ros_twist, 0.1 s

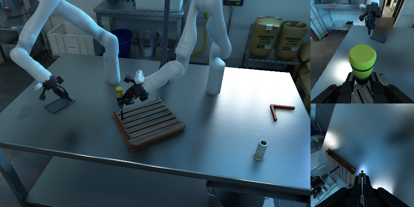R 465 -429 127, 0 64 -77, -51 -66 -55, 2. L 482 -124 177, 9 -81 -58, -99 -12 0, 31. Camera 1415 218 914, -78 -15 -61, -19 98 0

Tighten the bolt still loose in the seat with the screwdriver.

right_twist: {linear: {x: 0.019, y: 0.037, z: 0.004}, angular: {x: 0.24, y: -0.48, z: 0.51}}
right_gripper: {position: 0.000}
left_twist: {linear: {x: 0.000, y: 0.000, z: 0.000}, angular: {x: 0.00, y: 0.00, z: 0.00}}
left_gripper: {position: 0.000}
